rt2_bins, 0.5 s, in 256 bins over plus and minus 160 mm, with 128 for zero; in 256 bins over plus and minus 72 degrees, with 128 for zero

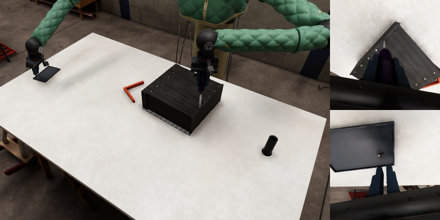R 888 -733 803, 10 -32 -94, 95 30 0, 8. L 701 298 1041, 0 1 -100, 43 -90 -1, 27. Base. Camera 1524 628 1758, -59 -38 -71, -54 84 0

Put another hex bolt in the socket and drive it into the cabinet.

0 128 128 128 128 128 128 234 128 128 126 128 128 128 214 128 128 128
